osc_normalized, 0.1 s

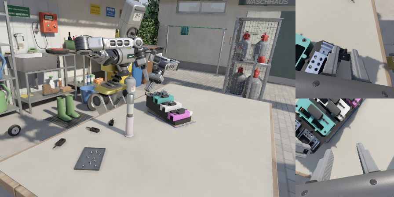R 384 -237 258, 29 17 -94, 50 -86 0, 45. L 325 -109 148, -16 -69 -71, -98 22 0, 22. Base. Camera 960 -1260 526, -46 83 -32, 86 50 7

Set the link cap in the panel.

[0.000, 0.000, 0.000, 0.000, 0.000, 0.000, 0.19, 0.004, -0.002, -0.009, -0.004, 0.015, -0.002, 1.00, 0.000, 0.000, 0.000]
